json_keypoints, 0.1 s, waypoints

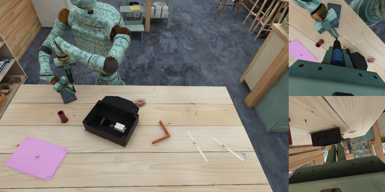R 430 50 133, -15 87 -48, -98 -18 0, 8. L 426 67 308, 1 -4 -100, -82 57 -3, 27. Base. Camera 946 849 1083, -59 -28 -76, -48 88 4
{"right": {"points": [448.2, -54.2, 189.6, 443.5, 52.1, 132.6, 416.2, 47.2, 132.5]}, "left": {"points": [424.5, 71.5, 428.2, 406.7, 80.2, 307.5, 445.4, 53.2, 309.1]}, "base": [0.0, 0.0, 0.000]}

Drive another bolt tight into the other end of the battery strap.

{"right": {"points": [448.3, -54.7, 189.4, 444.3, 51.6, 132.1, 415.8, 46.4, 131.7]}, "left": {"points": [424.4, 72.6, 429.0, 417.5, 73.6, 308.7, 434.3, 62.0, 309.4]}}
